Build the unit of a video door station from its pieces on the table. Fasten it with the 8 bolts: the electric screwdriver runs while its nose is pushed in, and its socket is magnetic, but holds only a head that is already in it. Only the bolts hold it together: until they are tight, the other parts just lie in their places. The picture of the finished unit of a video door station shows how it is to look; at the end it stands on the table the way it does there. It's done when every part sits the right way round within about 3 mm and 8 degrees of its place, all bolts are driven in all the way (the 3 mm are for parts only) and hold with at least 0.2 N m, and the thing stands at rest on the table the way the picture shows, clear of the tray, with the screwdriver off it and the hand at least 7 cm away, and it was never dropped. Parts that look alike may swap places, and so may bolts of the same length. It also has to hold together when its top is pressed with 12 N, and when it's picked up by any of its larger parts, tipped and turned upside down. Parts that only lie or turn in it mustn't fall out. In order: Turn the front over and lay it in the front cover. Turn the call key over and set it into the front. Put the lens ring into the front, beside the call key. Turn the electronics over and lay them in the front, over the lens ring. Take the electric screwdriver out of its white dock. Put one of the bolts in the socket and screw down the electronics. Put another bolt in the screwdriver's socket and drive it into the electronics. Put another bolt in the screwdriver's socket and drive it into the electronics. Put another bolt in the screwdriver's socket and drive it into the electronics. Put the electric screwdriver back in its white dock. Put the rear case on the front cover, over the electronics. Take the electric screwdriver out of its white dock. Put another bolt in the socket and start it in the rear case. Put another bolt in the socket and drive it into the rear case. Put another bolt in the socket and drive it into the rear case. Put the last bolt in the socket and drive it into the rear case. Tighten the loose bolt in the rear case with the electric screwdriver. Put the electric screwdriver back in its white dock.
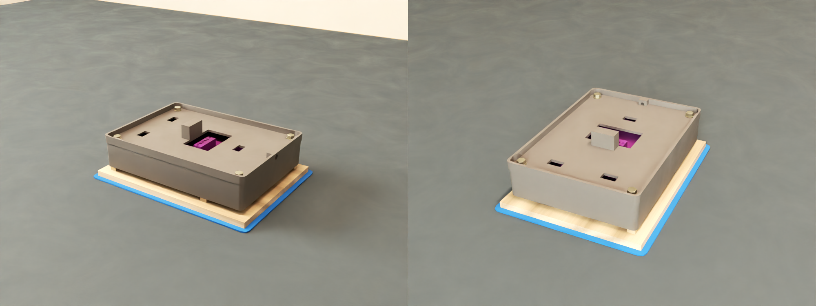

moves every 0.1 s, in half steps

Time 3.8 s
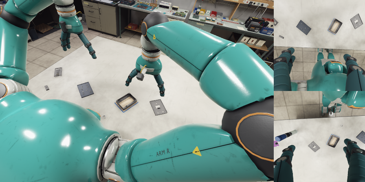C549 R516591334501600502407500537126t500425646i512574647m488574647e542531263 L442578372501600502593500463126t500575645i512426647m488426647e378555386

R502484505497500501500e512448514 L501486507e496482483
R503500508497500501500e516472518 L502502510497500501500
R502506505 L503508508497500501500e502506496
R502506501499500502500
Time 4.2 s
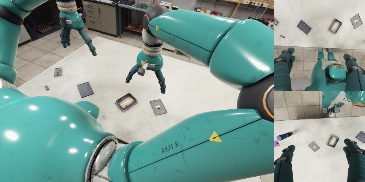C549 R516588335500600501407500537126t500425646i512574647m488574647e543524265 L443576373501600500593500462126t500575645i512426647m488426647e377552383

hold
hold
hold
R499496497
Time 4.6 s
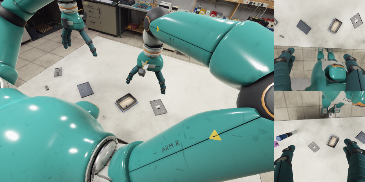C549 R516589335500600500407500537126t500425646i512574647m488574647e544525266 L443577373500600500593500463126t500575645i512426647m488426647e377554384

hold
hold
hold
hold
hold
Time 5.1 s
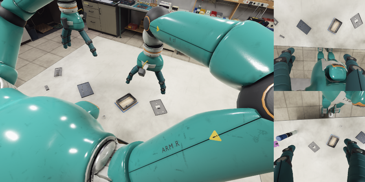C549 R516589335500600500407500537126t500425646i512574647m488574647e544525266 L443577373500600500593500463126t500575645i512426647m488426647e377554384

hold
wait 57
B500501500
B500505500
B500512500
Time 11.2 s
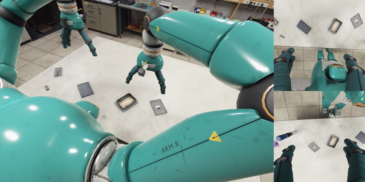C549 R516589335500600500407500537126t500425646i512574647m488574647e543525266 L442577373500600500593500463126t500575645i512426647m488426647e377553384

B500519500
B500524500
B500528500
B500532500
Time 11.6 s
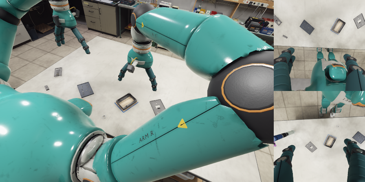C549 R507589339500600500407500537126t500425646i512574647m488574647e534525269 L433577377500600500593500463126t500575645i512426647m488426647e367553388

B500534500
B500534500
B500533500
B500531500
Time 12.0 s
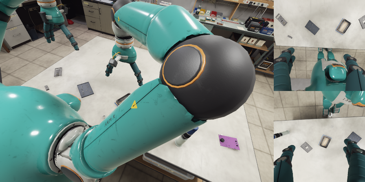C549 R492589345500600500407500537126t500425646i512574647m488574647e520525275 L419577383500600500593500463126t500575645i512426647m488426647e354553393

B500528500
B500523500
B500518500
B500512500
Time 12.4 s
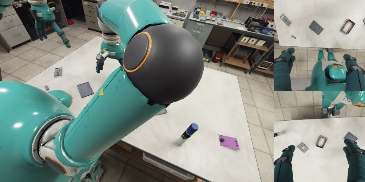C549 R482589349500600500407500537126t500425646i512574647m488574647e510525279 L409577387500600500593500463126t500575645i512426647m488426647e344553397

hold
hold
hold
hold
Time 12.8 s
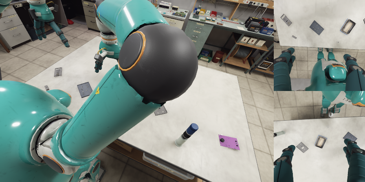C549 R482589349500600500407500537126t500425646i512574647m488574647e509525279 L408577387500600500593500463126t500575645i512426647m488426647e343553398

hold
hold
hold
hold
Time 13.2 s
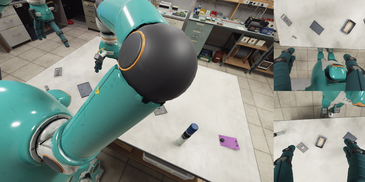C549 R482589349500600500407500537126t500425646i512574647m488574647e509525279 L408577387500600500593500463126t500575645i512426647m488426647e343553398

hold
hold
hold
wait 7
R500500500501500503500
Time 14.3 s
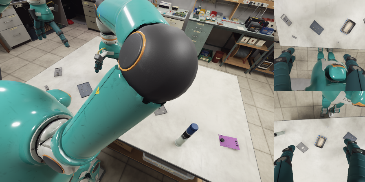C549 R482589349500600500407500537126t500425646i512574647m488574647e509525279 L408577387500600500593500463126t500575645i512426647m488426647e343553398

R502500501502498505500
R501498503504496506500e504502491
R501498503507496509500e504502484
R500496504510496513500e508504480
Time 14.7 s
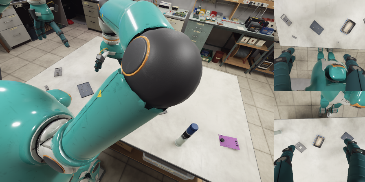C549 R482589349495600503407494535126t500425646i512574647m488574647e511525277 L408577387500600500593500463126t500575645i512426647m488426647e343553398

R504496506510494517500e513508479
R503494508512492518500e514512476
R504494510516492520500e518516473
R504492512519492523500e521518470
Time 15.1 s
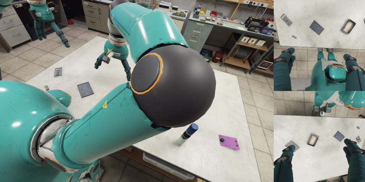C549 R482588351481597512407478529126t500425646i512574647m488574647e514528272 L408577387500600500593500463126t500575645i512426647m488426647e343554398

R505486513524492525500e523518466
R506486516528490527500e524522464
R507484520530490528500e525528467
R510482524532492527500e530534469
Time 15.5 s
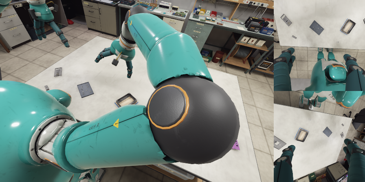C549 R483584355461587528412455516126t500425646i512574647m488574647e519533265 L408577387500600500593500463126t500575645i512426647m488426647e343554398

R513476527538492529500e532538466
R516474528540494528500e531540467
R520480530543496527500e534548475
R522476535546500526500e536552476
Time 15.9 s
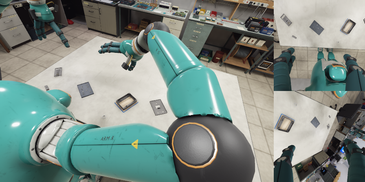C549 R486579362443565549423436495126t500425646i512574647m488574647e526542259 L408577387500600500593500463126t500575645i512426647m488426647e343554398

R528478538546502526500e536556482
R531482539545506523500e534558491
R533490544544510520500
R535494547542512518500
